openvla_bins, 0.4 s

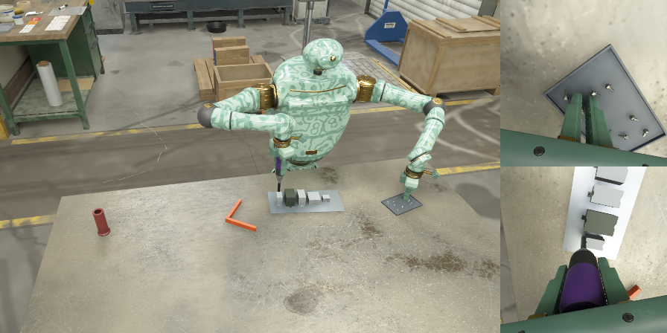R 122 10 1544, -1 81 59, 47 52 -71, 37. L 675 131 1643, -1 81 59, -39 54 -74, 7. Base. Camera 1090, 1 -80 -59

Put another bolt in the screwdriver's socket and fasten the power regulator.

128 128 128 128 128 128 47 128 128 128 128 128 128 23 128 128 128
